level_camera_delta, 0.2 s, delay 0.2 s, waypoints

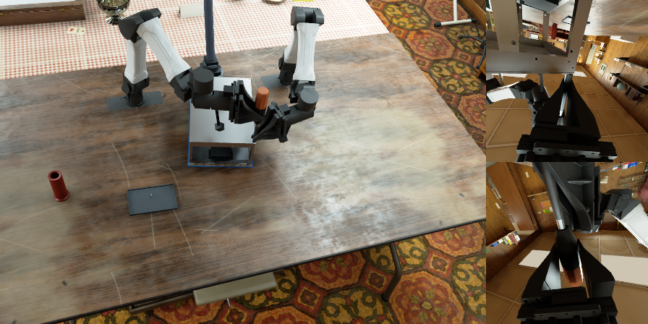R 144 1065 1044, 100 0 -2, 2 2 100, 36. L 146 1169 1043, -90 10 -42, 43 -1 -90, 10. Camera 2071, 7 78 63, 100 -9 0

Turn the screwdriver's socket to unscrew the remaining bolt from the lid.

R500500500500500500490 L500500501500477500490
